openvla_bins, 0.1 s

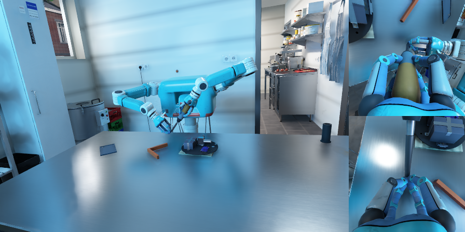R -33 102 1329, 69 72 -4, -67 62 -41, 0, tips 0 -4 123, 6 0 122, 0 6 123, -8 0 121. L 55 -16 1269, -49 80 36, -77 -20 -61, 27, tips 0 22 122, 19 0 122, 0 -18 122, -18 0 122. Base. Camera 483, -9 -97 -24

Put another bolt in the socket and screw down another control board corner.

128 128 128 128 128 128 0 128 128 128 128 128 128 128 128 128 128 128 128 128 129 128 115 148 139 24 128 128 128 128 128 128 128 128 128 128 128 128 128 128 128
